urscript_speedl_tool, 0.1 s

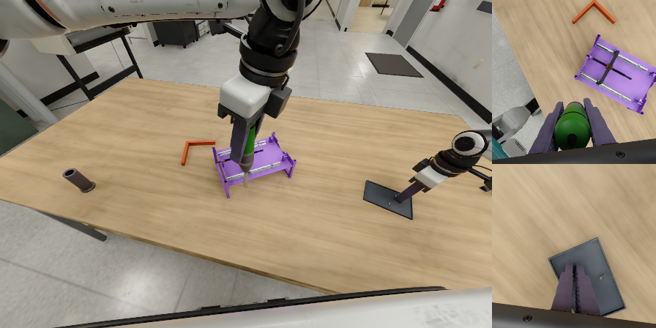R 541 529 294, 0 100 0, -89 0 -47, 6. L -8 258 259, -18 98 11, 53 1 85, 36. Base. Head -5 50. Camera 544, 0 76 65, 100 0 0

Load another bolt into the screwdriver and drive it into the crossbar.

speedl(in_tool([0.000, 0.000, 0.000, 0.00, 0.00, 0.00]), a=5) # right
rq_move(255) # right
speedl(in_tool([0.000, 0.000, 0.000, 0.00, 0.00, 0.00]), a=5) # left
rq_move(255) # left
set_base([0.000, 0.000, 0.00])
set_head([0.00, 0.00])
